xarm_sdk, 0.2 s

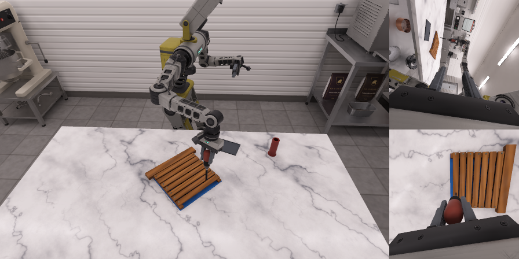R 344 -643 204, -7 -19 -98, -94 34 0, 32. L 309 142 238, 0 -100 1, 0 1 100, 40. Base. Camera 524 -1324 987, -25 72 -65, 95 32 -1
right.set_servo_cartesian([343.8, -643.1, 204.0, 179.8, -11.7, -110.0])
right.set_gripper_position(246)
left.set_servo_cartesian([309.4, 141.5, 238.2, 89.5, -0.1, -0.1])
left.set_gripper_position(311)
base.move(0.0, 0.0, 0.0)

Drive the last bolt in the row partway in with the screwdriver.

right.set_servo_cartesian([317.7, -683.7, 204.9, 179.9, -11.9, -110.0])
right.set_gripper_position(0)
left.set_servo_cartesian([309.4, 141.8, 237.9, 89.5, -0.1, -0.1])
base.move(0.1, 0.0, 0.0)
